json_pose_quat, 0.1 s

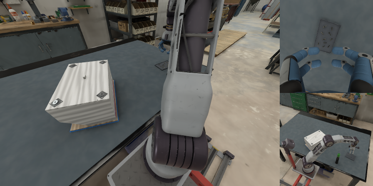R 733 -483 120, 1 -4 -100, -98 -18 0, 28, tips 18 -23 129, 18 21 128, -18 21 128, -18 -21 128. Base. Camera 311 138 426, 53 -45 -72, -65 -76 0
{"arm": {"position": [0.733, -0.483, 0.120], "rotation": [0.011, 0.769, -0.639, 0.017], "gripper": 0.028, "thumb": [0.018, -0.023, 0.129], "index": [0.018, 0.021, 0.128], "middle": [-0.018, 0.021, 0.128], "ring": [-0.018, -0.021, 0.128]}, "base": [0.000, 0.000, 0.000]}

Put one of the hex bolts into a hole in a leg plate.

{"arm": {"position": [0.730, -0.510, 0.096], "rotation": [0.011, 0.772, -0.635, 0.018], "gripper": 0.000, "thumb": [0.018, -0.009, 0.123], "index": [0.018, 0.002, 0.118], "middle": [-0.018, 0.002, 0.118], "ring": [-0.018, -0.001, 0.118]}}
